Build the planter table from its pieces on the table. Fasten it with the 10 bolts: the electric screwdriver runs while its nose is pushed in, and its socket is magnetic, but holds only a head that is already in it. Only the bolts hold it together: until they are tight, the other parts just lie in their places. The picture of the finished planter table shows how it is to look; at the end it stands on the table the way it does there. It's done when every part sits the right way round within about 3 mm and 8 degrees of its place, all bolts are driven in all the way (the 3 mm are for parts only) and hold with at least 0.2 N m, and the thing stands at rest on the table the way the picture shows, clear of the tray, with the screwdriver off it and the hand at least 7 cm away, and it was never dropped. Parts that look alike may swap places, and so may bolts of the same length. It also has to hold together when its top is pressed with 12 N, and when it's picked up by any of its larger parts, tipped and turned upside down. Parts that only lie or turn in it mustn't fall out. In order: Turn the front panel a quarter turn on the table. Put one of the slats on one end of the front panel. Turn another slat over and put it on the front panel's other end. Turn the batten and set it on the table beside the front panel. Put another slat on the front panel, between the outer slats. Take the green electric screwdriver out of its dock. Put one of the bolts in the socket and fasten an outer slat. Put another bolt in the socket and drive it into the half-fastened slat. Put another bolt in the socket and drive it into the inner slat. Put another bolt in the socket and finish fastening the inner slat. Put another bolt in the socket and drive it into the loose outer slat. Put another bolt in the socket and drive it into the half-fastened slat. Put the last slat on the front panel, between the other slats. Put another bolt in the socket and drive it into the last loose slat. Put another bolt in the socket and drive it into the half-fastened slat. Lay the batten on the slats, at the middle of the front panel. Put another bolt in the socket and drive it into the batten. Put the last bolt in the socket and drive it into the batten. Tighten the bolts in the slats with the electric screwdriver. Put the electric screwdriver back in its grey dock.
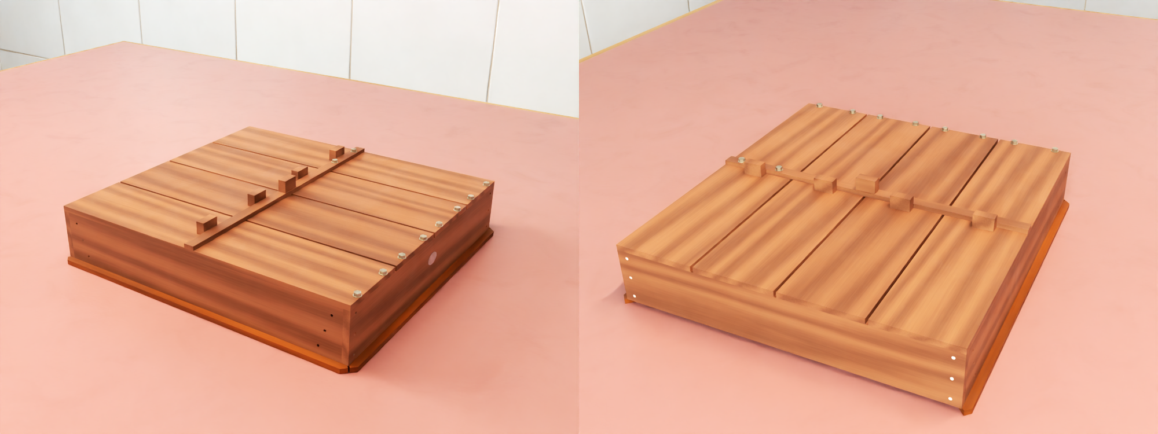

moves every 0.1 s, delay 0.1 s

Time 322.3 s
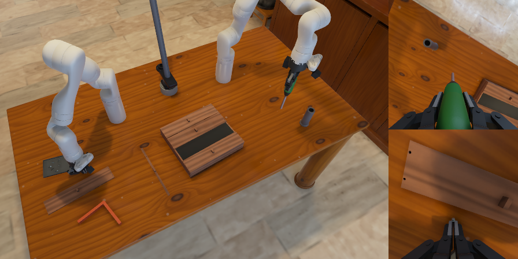C555 R373798401494600504443500418002e402648420 L606726467500600500445500416039e568631534

R506474499502498499500 L459499488
R515475497504495497500 L453500485
R528480495507491495500 L450499483
R541486494510487492500 L450500483
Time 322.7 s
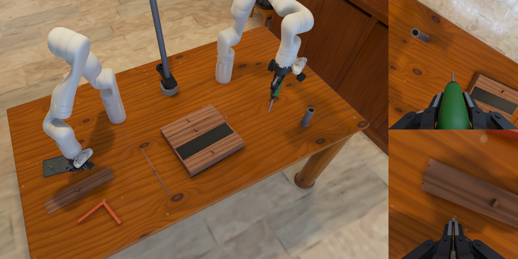C555 R378788400497600507447504415002e405642428 L588726461500600500445500416039e563630535

R551492495512484490500e513508489 L450500485
R555495496511484489500 L448501487
R556496500511484488500 L447500490
R556496505510485487500 L448499492
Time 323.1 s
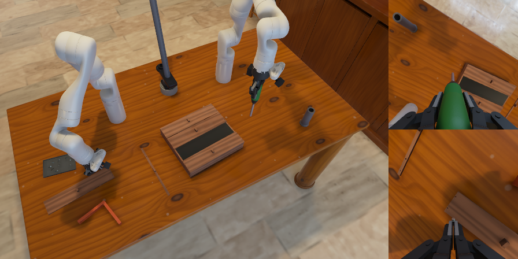C555 R399784398508597522469524408002e410644426 L565726455500600500445500416039e559630532

R555497510509486487500 L448499496
R554497513508486486500e507510488 L447500499
R554497516508486486500 L446500500
R553496519508487485500 L445499499
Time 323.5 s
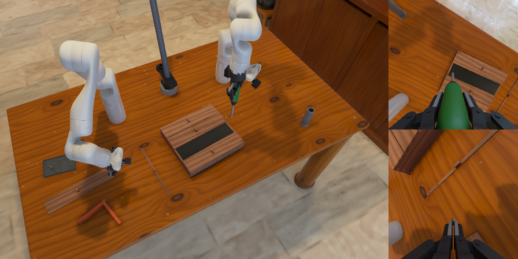C555 R422782402519591537496539408002e413648421 L542726454500600500445500416039e554630531

R550496523508487485500 L449500499
R548496525507487484500 L456500498
R547496528507487483500 L469499498
R546495529507488481500 L483499499
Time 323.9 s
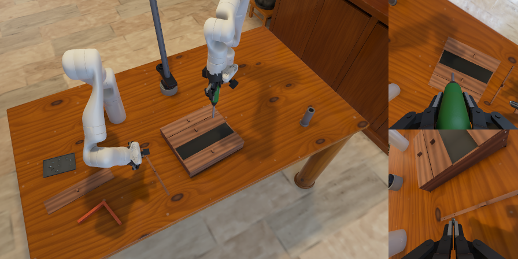C555 R444780412529581551523546414002e415652417 L522727453501600500445500416039e549631526

R546494530506488480500e502514485 L494498500
R546494529506488480500 L498499500
R549494526506489480500
R550494518505490479500
